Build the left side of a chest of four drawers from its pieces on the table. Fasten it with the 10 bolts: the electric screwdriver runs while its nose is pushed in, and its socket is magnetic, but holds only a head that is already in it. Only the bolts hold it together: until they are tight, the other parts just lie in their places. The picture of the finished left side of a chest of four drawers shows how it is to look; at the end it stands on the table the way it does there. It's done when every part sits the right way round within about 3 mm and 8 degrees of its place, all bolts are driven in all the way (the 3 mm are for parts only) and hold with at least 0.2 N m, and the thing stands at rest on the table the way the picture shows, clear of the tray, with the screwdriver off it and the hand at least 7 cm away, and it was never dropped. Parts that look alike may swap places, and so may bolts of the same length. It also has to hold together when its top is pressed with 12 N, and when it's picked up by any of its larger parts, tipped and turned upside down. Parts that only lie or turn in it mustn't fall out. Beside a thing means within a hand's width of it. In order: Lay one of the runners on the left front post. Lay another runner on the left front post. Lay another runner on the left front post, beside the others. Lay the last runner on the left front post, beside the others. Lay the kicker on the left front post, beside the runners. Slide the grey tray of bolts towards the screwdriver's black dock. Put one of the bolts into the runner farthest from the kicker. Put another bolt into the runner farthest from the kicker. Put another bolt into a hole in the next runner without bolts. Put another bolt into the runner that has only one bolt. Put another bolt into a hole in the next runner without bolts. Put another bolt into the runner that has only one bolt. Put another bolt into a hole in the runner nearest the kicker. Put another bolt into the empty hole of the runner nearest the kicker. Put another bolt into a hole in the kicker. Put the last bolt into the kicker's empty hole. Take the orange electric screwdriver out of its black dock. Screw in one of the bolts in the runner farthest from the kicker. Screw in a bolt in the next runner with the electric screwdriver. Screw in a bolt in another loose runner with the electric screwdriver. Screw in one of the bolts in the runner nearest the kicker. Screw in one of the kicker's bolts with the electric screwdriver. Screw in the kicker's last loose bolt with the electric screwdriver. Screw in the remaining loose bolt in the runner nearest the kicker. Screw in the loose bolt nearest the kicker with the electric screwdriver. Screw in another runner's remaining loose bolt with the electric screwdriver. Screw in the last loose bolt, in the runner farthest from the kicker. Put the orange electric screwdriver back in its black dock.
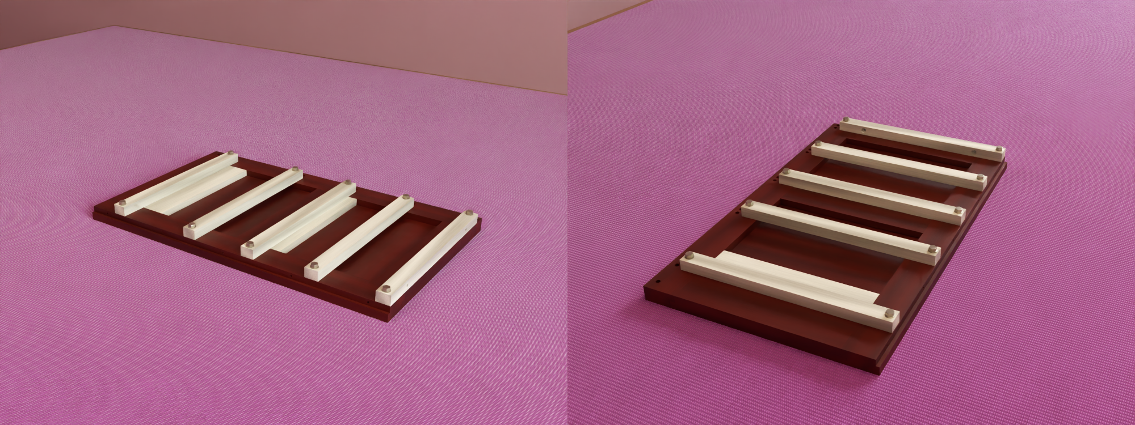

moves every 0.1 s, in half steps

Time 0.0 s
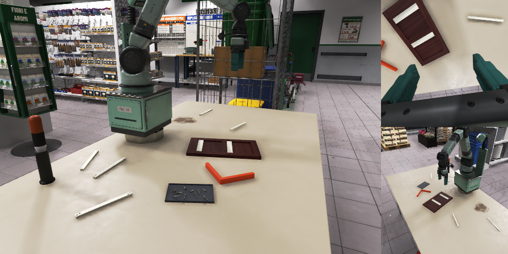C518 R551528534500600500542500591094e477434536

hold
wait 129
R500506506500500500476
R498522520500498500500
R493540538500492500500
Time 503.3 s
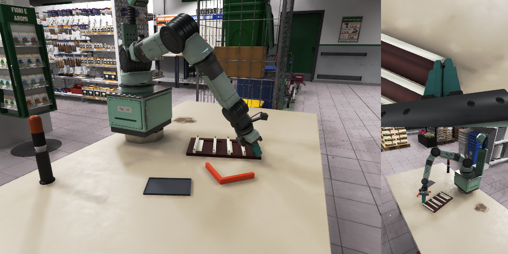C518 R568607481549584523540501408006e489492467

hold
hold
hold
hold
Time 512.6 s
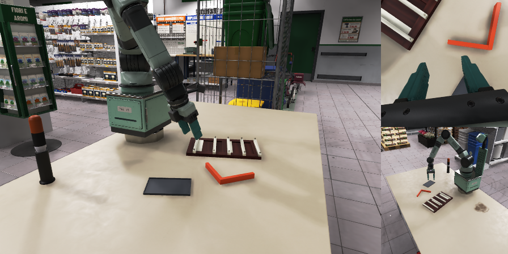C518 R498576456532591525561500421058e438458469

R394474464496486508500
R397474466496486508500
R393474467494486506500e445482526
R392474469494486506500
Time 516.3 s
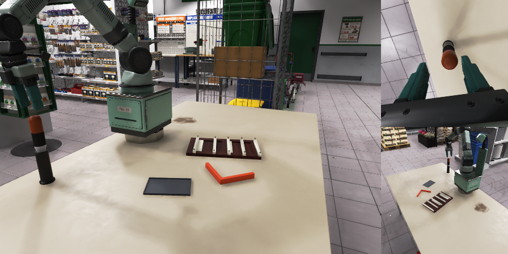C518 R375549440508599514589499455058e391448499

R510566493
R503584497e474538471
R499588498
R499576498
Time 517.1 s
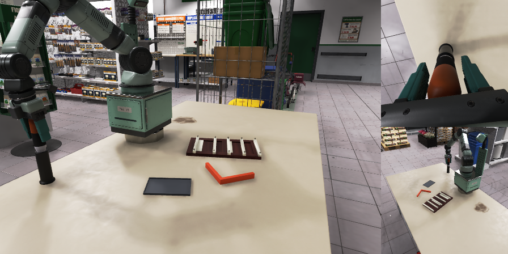C518 R376574439508599514589499455058e385460489

hold
R500500500500500500460
R500500500500500500460
R500500500500500500460
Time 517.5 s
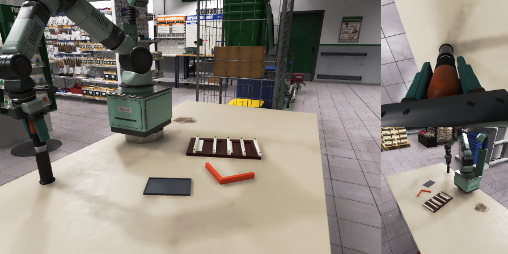C518 R376574439508599514589499455038e385460489

R499500498500500500460
R500500500500500500490
R500500500500500500490
R500500500500500500490
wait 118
R500500500500500500514
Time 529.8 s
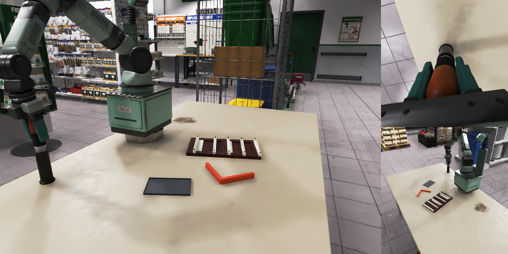C518 R376574439508599514589499455039e385460489

R500500500500500500507
hold
hold
R500500500500492500500
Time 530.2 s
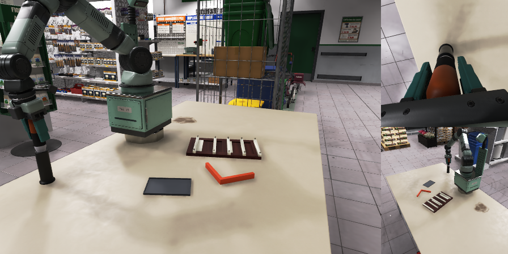C518 R376574439508599514589499455046e385460489

R500500500500478500500
R500500500500470500500
R499500503500466500500
R499500503500466500500e494502506
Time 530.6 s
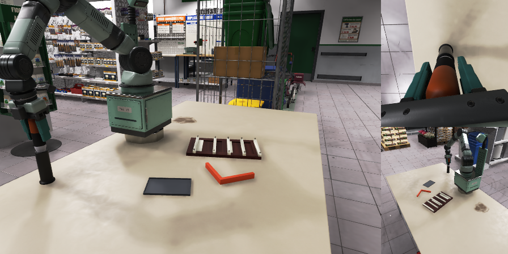C518 R376574440504599515597499477046e385460489

R498500501500466500500
R497500499500472500500
hold
hold
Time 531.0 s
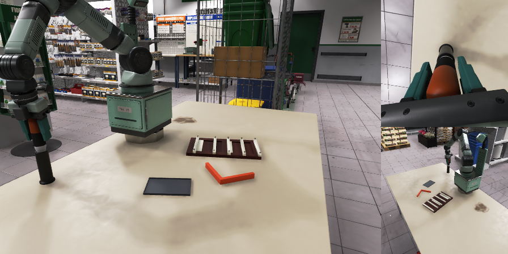C518 R376574439502599516600499492046e384460490

hold
R500500500500500500460
R500500500500500500460
R500500500500500500460
R500500500500500500460
R500500500500500500490
R500500500500500500490
R500500500500500500490
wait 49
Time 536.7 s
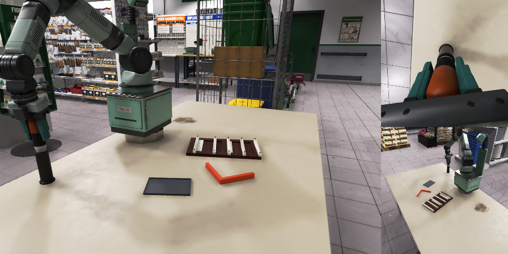C518 R376574439502599516600499492038e384460490

R500482500
R500454500
R500422500
R499398503e523452541
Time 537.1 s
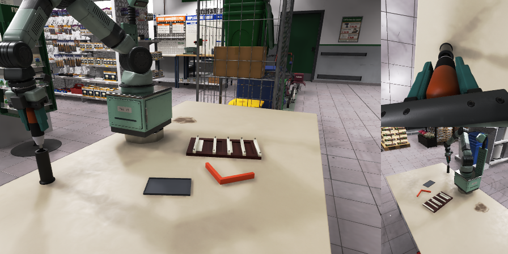C518 R376563440502599516600499492038e386456493

R501384502
R502382499
R520394498500498500500
R545410496500496500500e540462527
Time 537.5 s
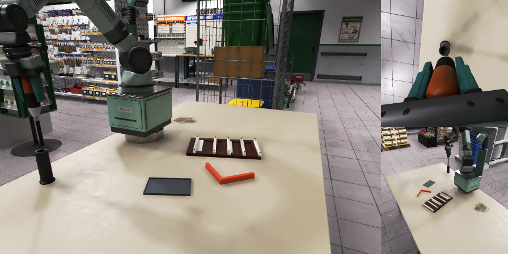C518 R377542440502599515600499492038e394446501

R575434497500492500500
R599460502500488500500
R608488503500480500500
R614502501500474500500e537484499
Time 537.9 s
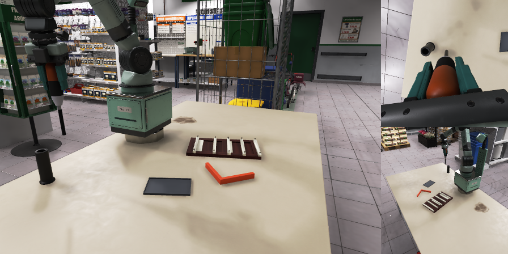C518 R396533440500599515600500502038e404439504

R608512503500472500500
R611514505499468498500
R611514505499464498500
R610514503500464500500
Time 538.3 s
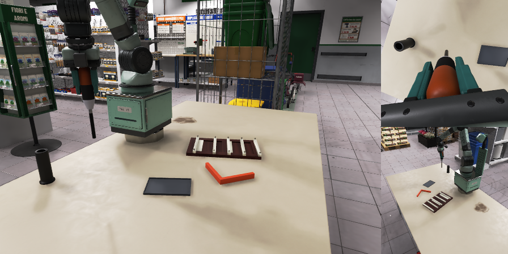C518 R419536441497599515597499525038e411437502

R613514504500462500500e529502478
R614512508499462498500
R608514516499464498500
R608516524500464500500
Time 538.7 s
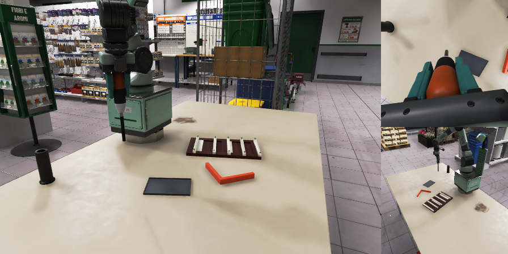C518 R445540443493599513585500553038e417437497

R606518536500462500500e532502481
R599518546499462498500
R592518557499464498500
R592516565499462498500
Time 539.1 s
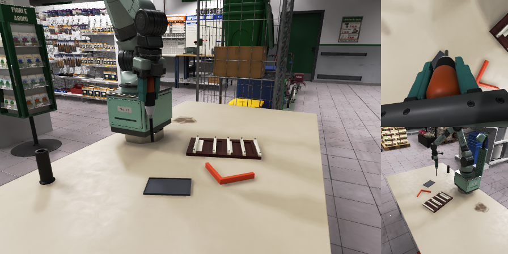C518 R466544453489599510568500574038e425437494

R587516569500464500500e536498495
R584518572500464500500
R581518577499466498500
R578516580499468498500
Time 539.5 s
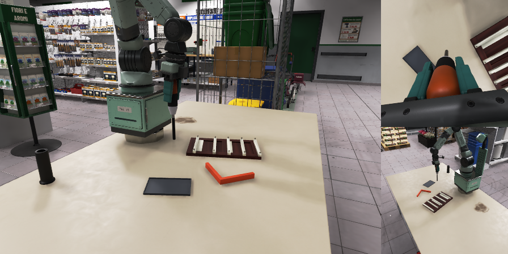C518 R484548469488599506547500588038e434437493

R577520583500472500500e548508487
R574526581502478499500
R567538573502484499500
R563550566502488499500
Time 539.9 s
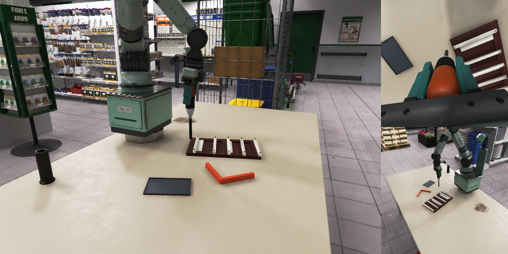C518 R497554484487599505533500594038e446440490

R544552547500494500500
R522546522
R506530506
R500512500
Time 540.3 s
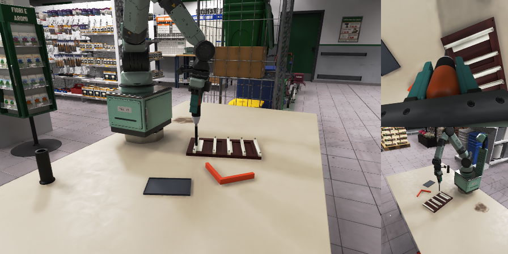C518 R503564490487599504531500595038e456445485

hold
hold
hold
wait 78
R496484495
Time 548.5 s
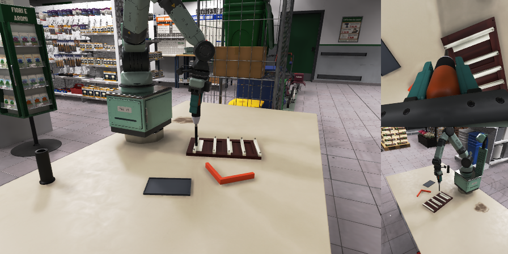C518 R503564490487599504531500595038e456445485

R489464487
R469452468500502500500e445476518
R443456447500504500500
R429466428500506500500
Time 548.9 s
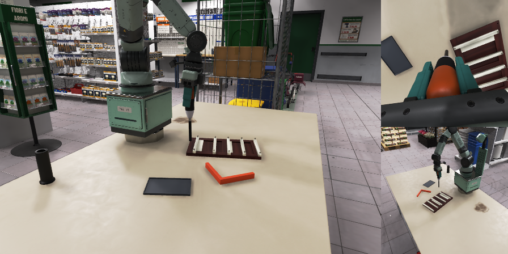C518 R494555481487599505533500595038e446441488

R423472417500508500500
R424476419500510500500
R425476421500512500500e443498506
R423478422501512502500
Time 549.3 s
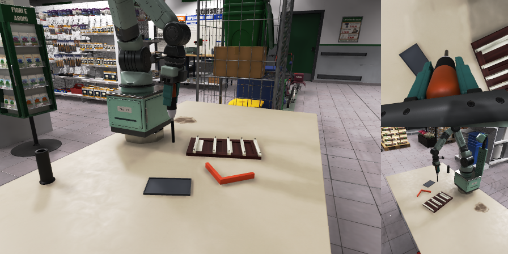C518 R478550465488599506540499592038e433439491

R420478421499512503500
R416478426499512503500
R412478434498514501500e452502509
R403478441500514500500
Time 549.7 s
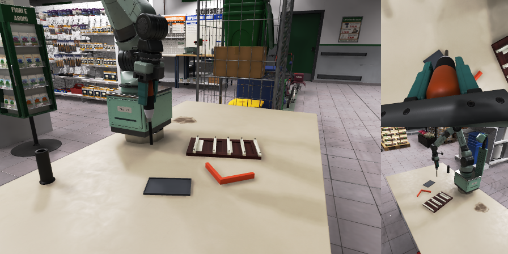C518 R460546450488599507548500587038e423439492

R399478446500512500500
R398478457501512502500
R395478468499512503500
R390480478498512501500
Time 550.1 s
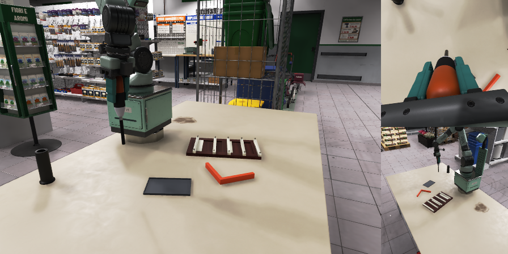C518 R441542442488599508555500584038e415439496

R384482486500514500500e459498530
R387484494501514502500
R389482500501512502500
R386480499501512502500
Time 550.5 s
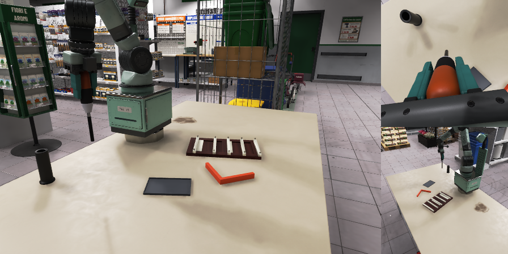C518 R414538440489599510563500577038e407438503

R390484497501512502500e462506520
R389488495501510502500
R389490495500508500500
R391494495500506500500
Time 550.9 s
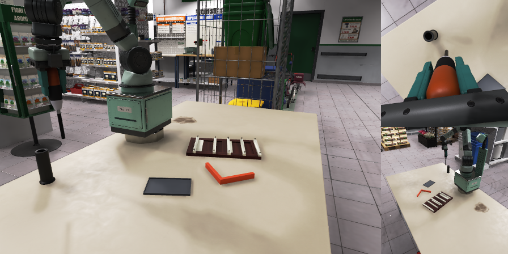C518 R391536439489599511568500573038e399440506

R389502495498506501500
R413518496e457526497
R449532499
R479528498501500502500
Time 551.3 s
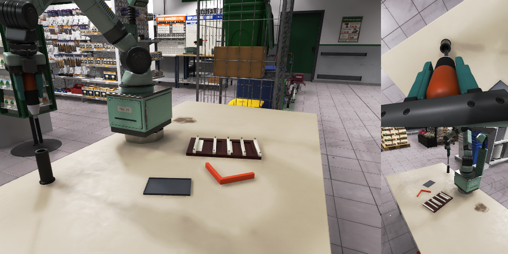C518 R375541439489599510570500571038e391445506

R494514500
hold
R502498499
hold
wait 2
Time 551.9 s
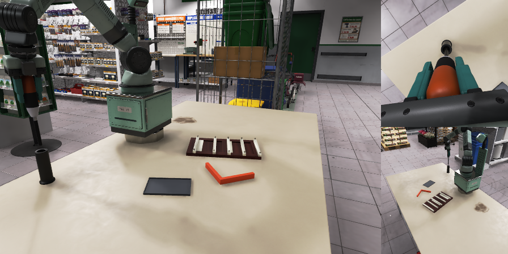C518 R375542439488599511570500571038e390446505

hold
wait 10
R498506501
R496524501
R496548501
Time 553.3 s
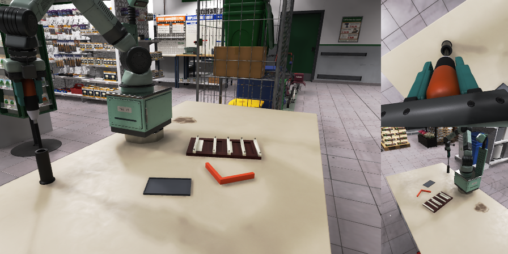C518 R375546439489599511570500571038e389447504

R500572500
R502584499e473538469
R501586497
R499570498
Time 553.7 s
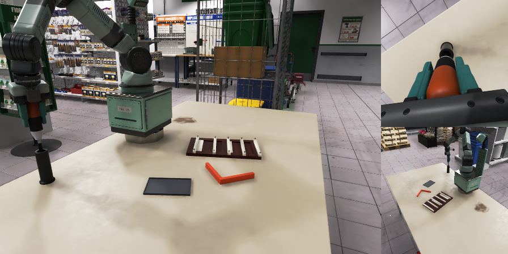C518 R374563439488599511570500571038e384454498

R498552501
R499532503
hold
R500500500
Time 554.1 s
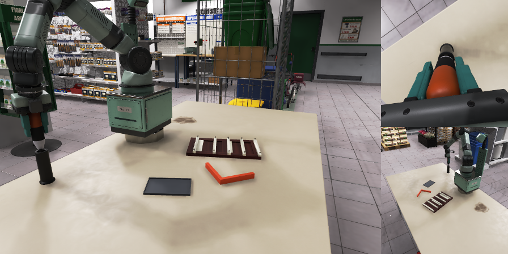C518 R374569439489599511570500571038e383458495

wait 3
R500500500
R500504500
R500508500
R500510500
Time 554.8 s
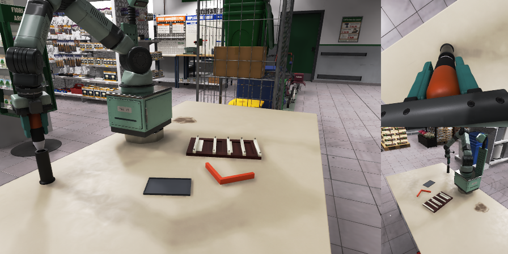C518 R374570439488599511570501571038e383458494

R500510500
R500510500
R500508500
R500508500
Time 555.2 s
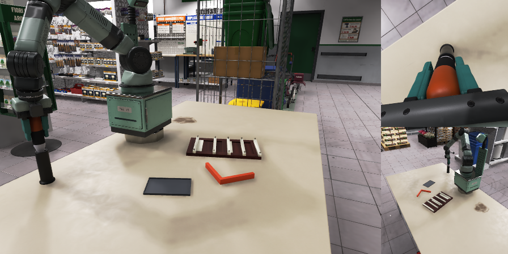C518 R374573439489599511570500571038e382459493

R500508500
hold
hold
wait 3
R498502501500500500514
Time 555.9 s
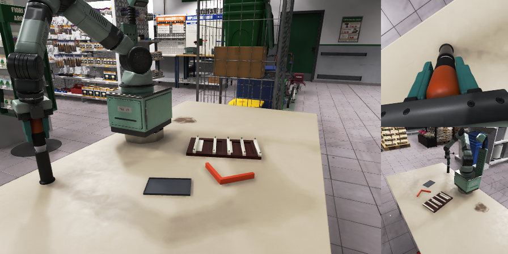C518 R375574439489599511570500571038e382460493

R498502501500500500510
hold
hold
R500500500498500501500
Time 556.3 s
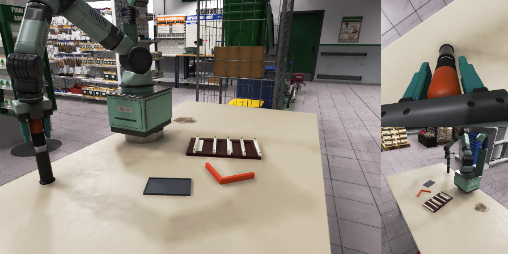C518 R374574439489599511570500571048e382460493

R502500499494500495500
R501498497491502492500
R503498497491500490500
R502500499493500490500
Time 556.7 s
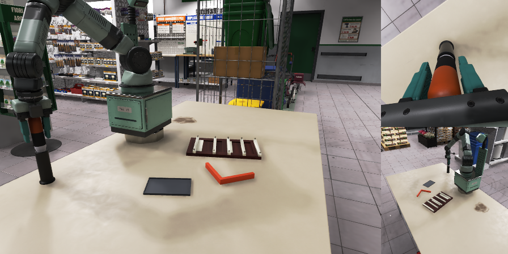C518 R375574439494600506570501571048e380460496

R502500499496500493500
hold
hold
R500500500500500500460
R500500500500500500460
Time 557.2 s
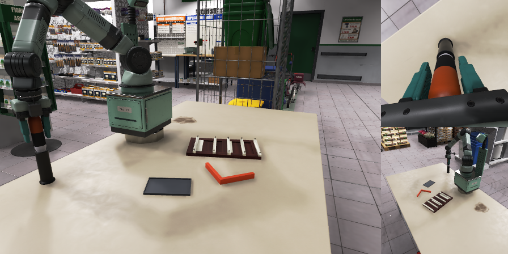C518 R375574438497600504570500571048e378460497

R500500500500500500460
R500500500500500500460
R497500499
hold
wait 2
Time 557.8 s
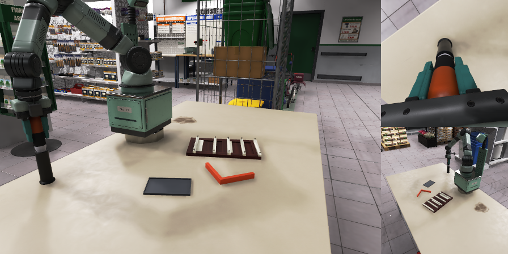C518 R375574439497600504570499571036e378460497

hold
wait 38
R497492499
R500468500e503484516
R501438502
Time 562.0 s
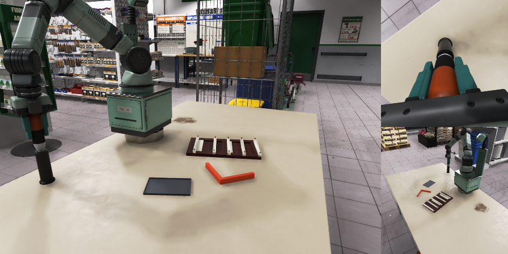C518 R375570439497600503571500571036e378459498

R503408501
R502392499
R502384499e530454543
R508388499
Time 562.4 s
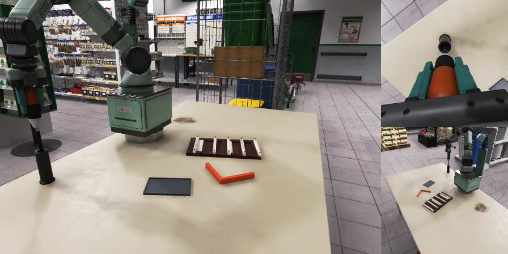C518 R375548439497600503570500571036e384449506

R532400500
R561420500500498500500
R588452499500494500500
R604476498500494500500e544476499
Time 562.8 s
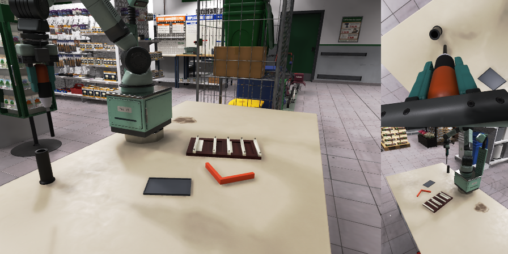C518 R390534439496600503568500573036e394441511

R612496502502492499500
R614504503500490500500
R610510503500490500500
R612512502499488498500
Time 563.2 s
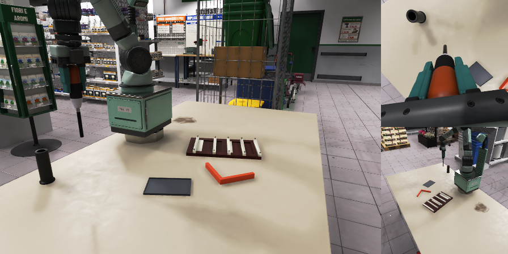C518 R413535439496600503563500577036e403437509

R614514501499486498500e526500475
R611514505500488500500
R611516507500488500500
R614516514500486500500
